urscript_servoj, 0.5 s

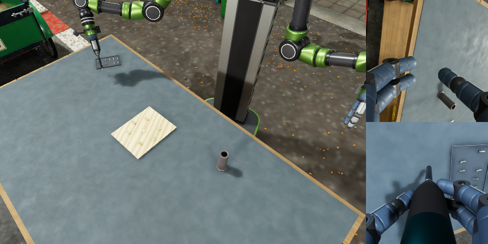R joints 66 28 72 41 -111 81, 362 -672 164, 0 1 -100, -71 -71 -1, 20, tips 0 -20 145, 12 19 146, -12 17 146. L joints 68 1 112 70 -86 114, 400 540 258, 54 -8 -84, 82 -16 55, 26, tips 0 22 146, 12 -21 147, -12 -21 147. Torso joints 698. Base. Camera 1194 251 992, -56 -28 -78, -44 90 0
servoj([1.1437, 0.4876, 1.2517, 0.7116, -1.9389, 1.4111]) # right
rq_move(214) # right
set_thumb([0.000, -0.020, 0.145]) # right
set_index([0.012, 0.019, 0.146]) # right
set_middle([-0.012, 0.017, 0.146]) # right
servoj([1.1920, 0.0235, 1.9486, 1.2228, -1.4994, 1.9959]) # left
rq_move(203) # left
set_thumb([0.000, 0.022, 0.146]) # left
set_index([0.012, -0.021, 0.147]) # left
set_middle([-0.012, -0.021, 0.147]) # left
set_torso([0.698])
set_base([0.000, 0.000, 0.0000])

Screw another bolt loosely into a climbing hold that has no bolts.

servoj([1.1005, 0.4178, 1.3597, 0.7351, -1.9277, 1.4884]) # right
rq_move(244) # right
set_thumb([0.000, 0.001, 0.137]) # right
set_index([0.012, 0.001, 0.138]) # right
set_middle([-0.012, 0.000, 0.139]) # right
servoj([1.1922, 0.0243, 1.9471, 1.2227, -1.4995, 1.9955]) # left
set_index([0.012, -0.020, 0.147]) # left
set_base([0.000, 0.000, -0.0002])
